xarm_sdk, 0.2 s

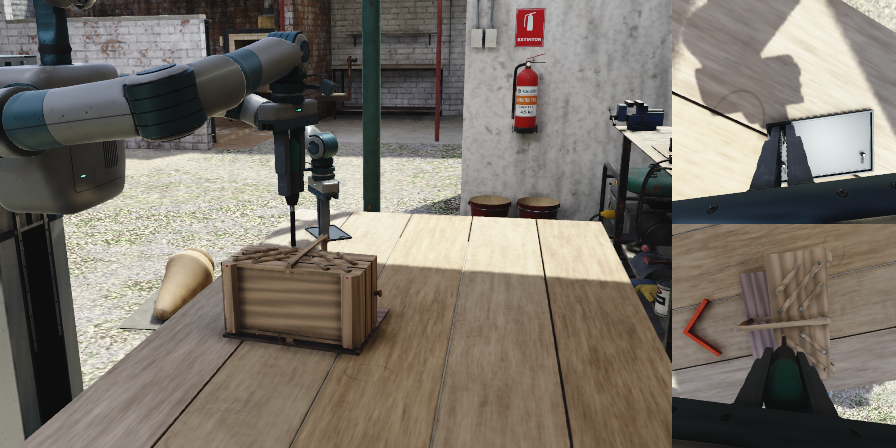R 569 -37 1045, 0 0 -100, -34 -94 0, 32. L 479 551 775, 0 1 -100, -57 82 1, 7. Base. Camera 962 -1292 1329, -23 94 -26, 97 23 -2
right.set_servo_cartesian([569.1, -37.2, 1045.1, 180.0, 0.0, -20.2])
right.set_gripper_position(215)
left.set_servo_cartesian([478.7, 551.2, 775.4, 179.6, 0.0, -145.5])
left.set_gripper_position(48)
base.move(0.0, 0.0, 0.0)

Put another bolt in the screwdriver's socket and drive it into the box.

right.set_servo_cartesian([568.7, -37.5, 1041.3, 180.2, 0.1, -20.1])
right.set_gripper_position(149)
left.set_servo_cartesian([478.8, 551.1, 775.4, 179.6, 0.0, -145.5])
left.set_gripper_position(57)
base.move(0.0, -0.1, 0.0)
